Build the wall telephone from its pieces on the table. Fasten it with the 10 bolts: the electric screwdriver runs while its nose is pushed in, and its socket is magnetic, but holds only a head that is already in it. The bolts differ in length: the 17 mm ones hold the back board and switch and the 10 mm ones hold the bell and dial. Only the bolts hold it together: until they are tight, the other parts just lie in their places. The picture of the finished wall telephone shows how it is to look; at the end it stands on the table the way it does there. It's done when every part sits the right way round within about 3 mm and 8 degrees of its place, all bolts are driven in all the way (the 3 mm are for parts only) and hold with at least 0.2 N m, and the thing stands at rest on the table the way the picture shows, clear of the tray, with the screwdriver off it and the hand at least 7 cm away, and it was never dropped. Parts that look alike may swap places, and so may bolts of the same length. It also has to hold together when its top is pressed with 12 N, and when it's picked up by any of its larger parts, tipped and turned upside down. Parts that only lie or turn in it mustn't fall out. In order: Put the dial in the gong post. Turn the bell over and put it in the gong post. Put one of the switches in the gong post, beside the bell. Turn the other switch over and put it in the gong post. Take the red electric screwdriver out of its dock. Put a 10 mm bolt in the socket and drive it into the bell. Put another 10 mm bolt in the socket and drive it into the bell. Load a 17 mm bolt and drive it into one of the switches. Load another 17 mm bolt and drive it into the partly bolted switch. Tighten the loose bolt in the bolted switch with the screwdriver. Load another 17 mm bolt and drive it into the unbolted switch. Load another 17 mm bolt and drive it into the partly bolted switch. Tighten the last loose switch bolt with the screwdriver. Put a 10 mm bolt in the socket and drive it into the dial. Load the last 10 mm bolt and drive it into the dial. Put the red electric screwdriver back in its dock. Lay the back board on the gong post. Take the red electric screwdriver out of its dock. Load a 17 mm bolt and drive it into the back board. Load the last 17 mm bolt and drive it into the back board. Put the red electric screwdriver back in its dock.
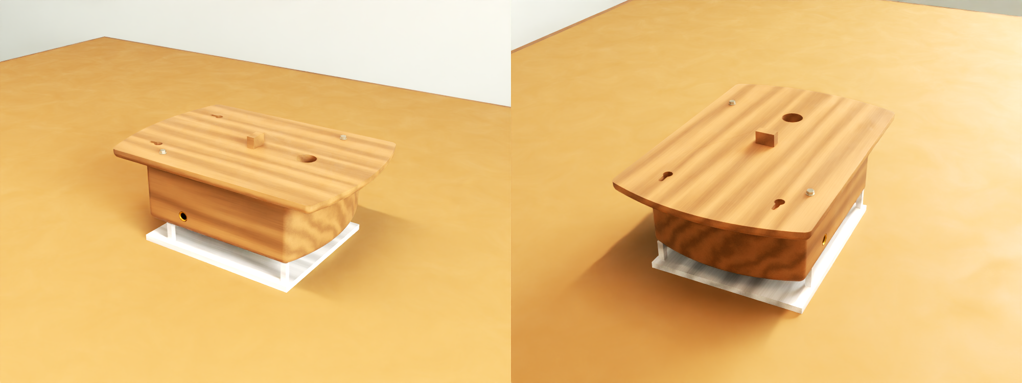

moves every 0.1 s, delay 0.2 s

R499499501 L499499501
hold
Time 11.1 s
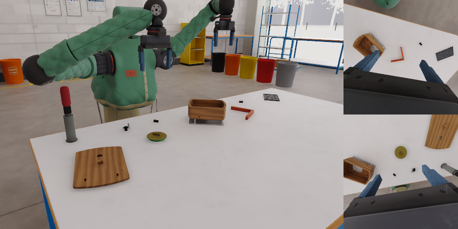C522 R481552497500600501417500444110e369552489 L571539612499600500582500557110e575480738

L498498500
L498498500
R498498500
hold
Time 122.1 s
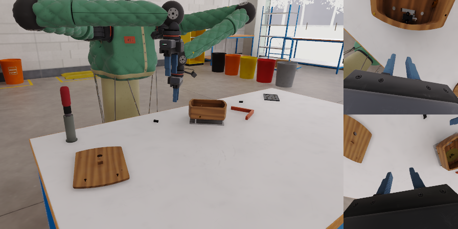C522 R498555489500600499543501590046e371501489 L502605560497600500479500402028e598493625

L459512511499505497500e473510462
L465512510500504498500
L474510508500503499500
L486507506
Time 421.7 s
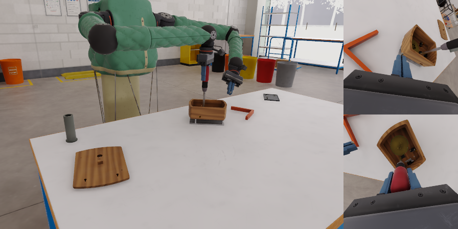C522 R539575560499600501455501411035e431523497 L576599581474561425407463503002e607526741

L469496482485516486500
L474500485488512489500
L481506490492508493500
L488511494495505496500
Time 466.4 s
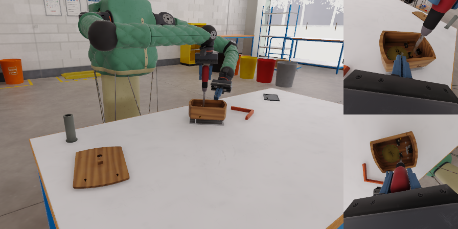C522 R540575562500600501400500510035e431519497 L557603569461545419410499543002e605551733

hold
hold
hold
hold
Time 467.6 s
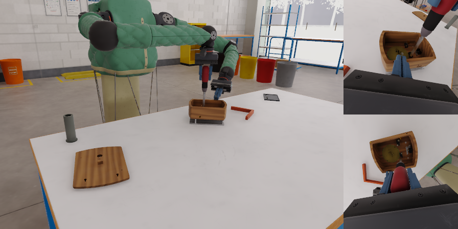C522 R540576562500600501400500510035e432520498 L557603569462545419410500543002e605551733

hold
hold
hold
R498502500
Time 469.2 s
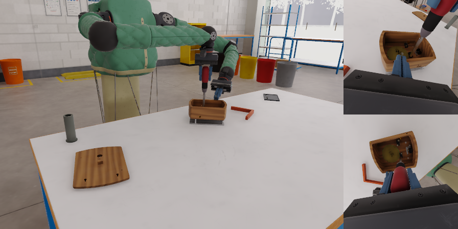C522 R540576562500600501400500510035e431520497 L557603569461545419410500543002e605551733

hold
hold
hold
R499502500
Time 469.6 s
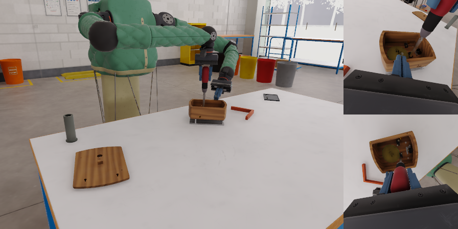C522 R540577562500600501400500510035e432520497 L557603569461545419410500543002e605551733

hold
hold
hold
hold
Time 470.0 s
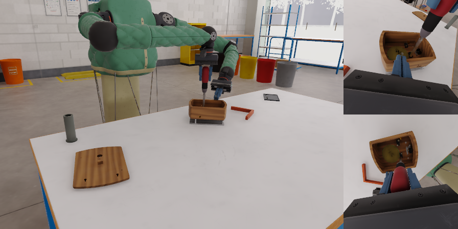C522 R540577562500600501400500510035e432520497 L557603569461545419410500543002e605551733

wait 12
R499497501
R498492501
R498482501
R498468500
R499460500
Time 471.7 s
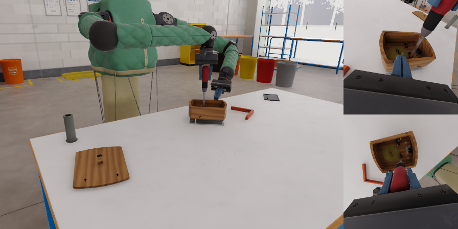C522 R540576562500600501400500510035e432519497 L557603569461545419410499543002e605551733

R499455500
R499454501 L499497501
R499453501 L499492502500500501500
R500456502 L500486504500499505500
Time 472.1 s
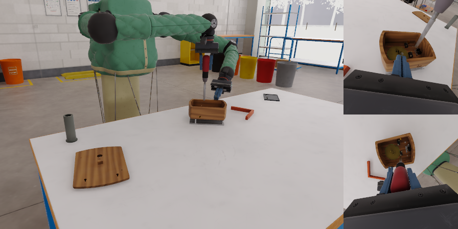C522 R540560562501600501400501510035e431512497 L557603569461545419410500543002e605551733

R502459504 L500482508499499510500
R508469509500501500500 L501482512499498514500
R515477514500502500500 L502484514498498517500
R521486519500502500500e530491514 L503487515498498519500
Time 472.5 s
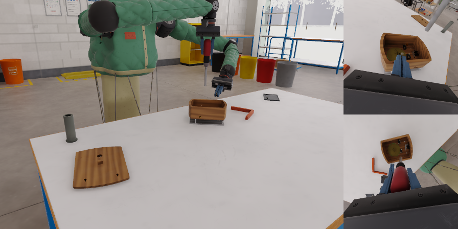C522 R541542562501600501400501510035e433502498 L558598571459542419410492542002e605548736

R528493525500503500500 L504488515498497521500e489511517
R531498528500503500500 L505487514498497519500
R530501527500503500500 L504485511498498516500e492508512
R524503523500503499500 L502484509499499512500
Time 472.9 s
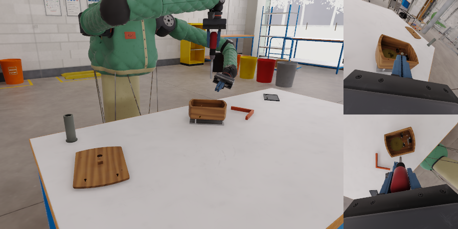C522 R550535571500600501401500513035e444496504 L560592577452527416414468539002e601549745

R514506515 L500488504499499506500
R507507508500501499500 L498492501
R502505502 L498495500
R499502501
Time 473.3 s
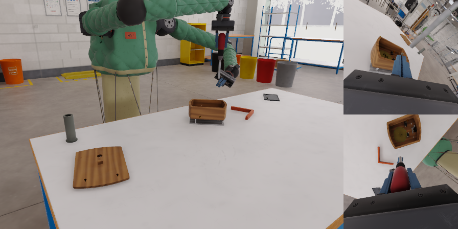C522 R561538581500600501401500517035e456497511 L561587581450516415420454538002e598549750

hold
R499498501
hold
hold
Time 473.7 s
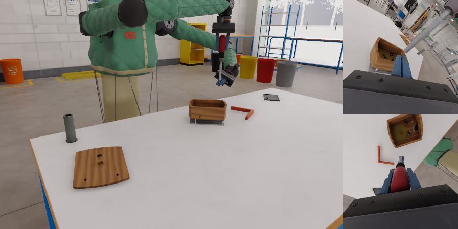C522 R562540581501600501402501518035e457498511 L561586581450516415420454538002e598549750

hold
hold
hold
hold
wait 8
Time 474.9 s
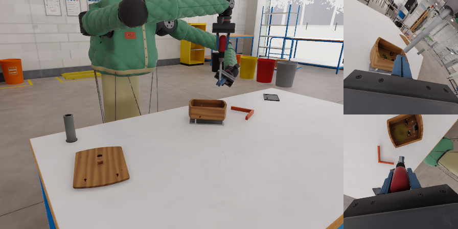C522 R562540581501600501402501518035e458498512 L561586581450516415420454538002e598549750

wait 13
L499497500
L499496500
L499495500499499500500
L499494500498499500500
L499495501
L498495501
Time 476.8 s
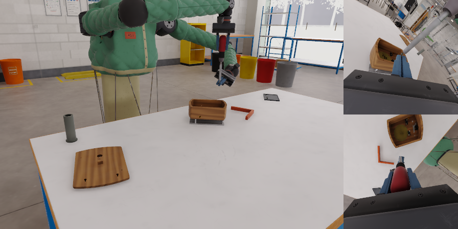C522 R562540581501600501402501518035e458498512 L561585581451515414420454538002e598549750

L497496501
L497497501
L497497501498500496500
L498498501496500492500
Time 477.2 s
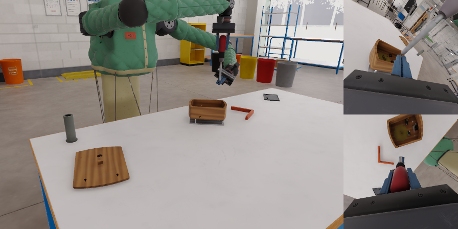C522 R562540581501600501402501518035e458498512 L561584581451514414419455538002e598549751

L500498500494500487500
L501498499492500484500
L501498499491500482500
L502498499491500482500
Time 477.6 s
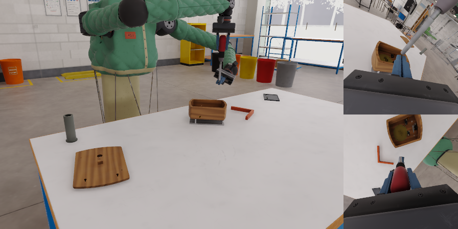C522 R562540581500600501402500518035e458498512 L561584581453516413415466540002e598549751

R498499500499490499500 L501498499492500485500
R498499500499477499500 L500497499494500489500
R498499500500468500500 L499497500496500494500
R498499500500463500500 L499497500
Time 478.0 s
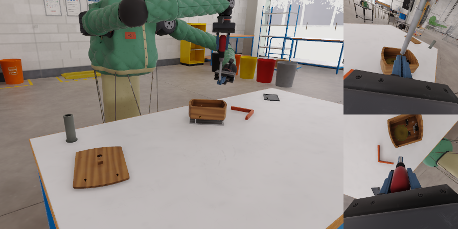C522 R562540581501600501401501511035e458498512 L562584580457517411410494542002e596550752

R498499500500461499500
R498499500500461499500
R498498500500462500500
R498498500500461500500
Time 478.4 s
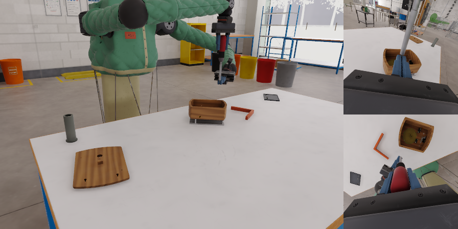C522 R562540581500600501409501458035e458500511 L563584580458516411409501543001e596551753

R498497500500463499500
R498497500500468499500
hold
R499498501500500500500
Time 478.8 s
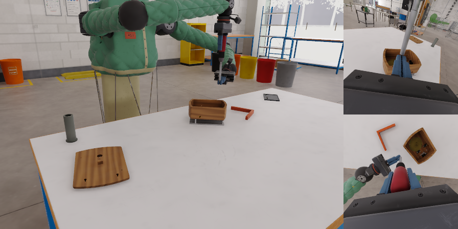C522 R562540580500600501446501416035e458501511 L563584580458516411409500542002e596552753

R499498501500506500500
hold
R498497500500501499500
hold
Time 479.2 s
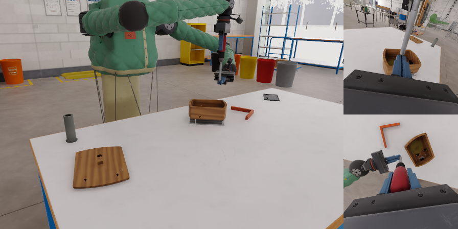C522 R562540580499600501455501411035e458502511 L562584580458516411409500543001e596552753

hold
R499498501
hold
hold
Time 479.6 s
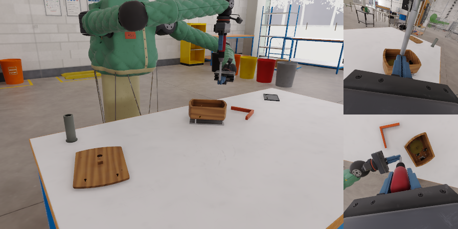C522 R562540580500600501454501411035e458502511 L562584580458516411409500543001e596552753

hold
hold
hold
hold
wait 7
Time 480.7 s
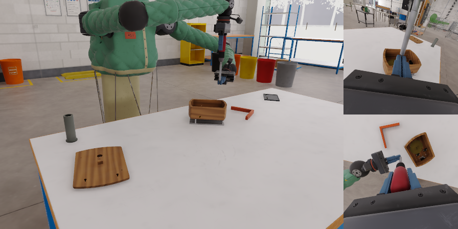C522 R562540580499600501454501411035e458501511 L563584580458516411409500543001e596552753

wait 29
L499499500500501500515
L499499500500501500514
hold
R498497500
hold
hold
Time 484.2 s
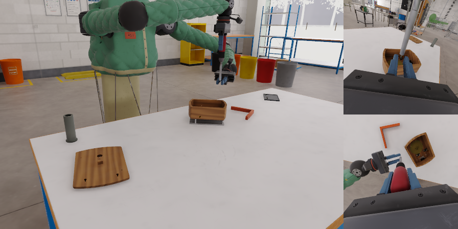C522 R562540580500600501454501411035e458502511 L563584580457516411410500543015e596552752

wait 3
L501500504
L504501509501499500500
R498495500 L510503515505499501500
R496493498 L515506520508500503500
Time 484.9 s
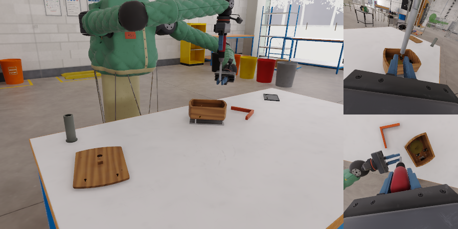C522 R562540580500600501454501411035e458502511 L563585581457516411410500543015e595552753

R492495492 L522508523512499505500
R488499485 L528510525517498507500
R483506476 L530509524520498508500
R478513469 L531509524521496508500
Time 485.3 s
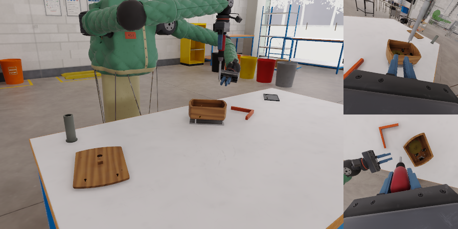C522 R560539577500600501454501411035e456501510 L572588590458527413409488541015e597540758

R476518465 L531509524522494508500
R475520464500500501500 L531510526522492508500
R476521467 L531510525522491508500
R478521470 L531510525522490508500
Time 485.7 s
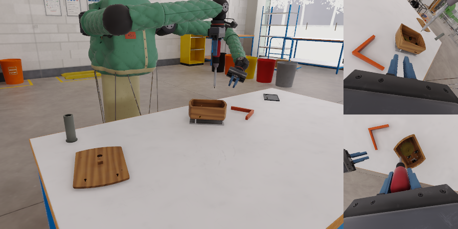C522 R551546563500600501454501411035e444505503 L586593601459548422410464526015e599520759

R482524474 L533510525522488507500
R488523482 L532510524521486507500
R492524488 L533509525521484507500
R495524493 L532509525520483506500
